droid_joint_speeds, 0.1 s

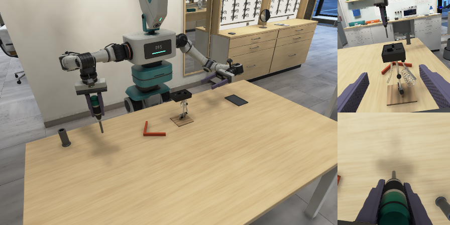R joints 110 78 -95 86 -86 105 28, 418 -517 247, -1 0 -100, -34 -94 0, 34. L joints 21 43 -8 88 -55 92 -76, 427 185 209, -7 -98 -17, -100 7 0, 97. Torso joints 336. Base. Camera 1342 -708 784, -71 46 -53, 56 83 -3

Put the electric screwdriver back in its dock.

[-0.07, 0.21, 0.03, -0.34, -0.19, -0.03, -0.42, 0.81, 0.00, 0.00, 0.00, 0.00, 0.00, 0.00, 0.00, 0.24, 0.000, 0.000, 0.000, 0.00]
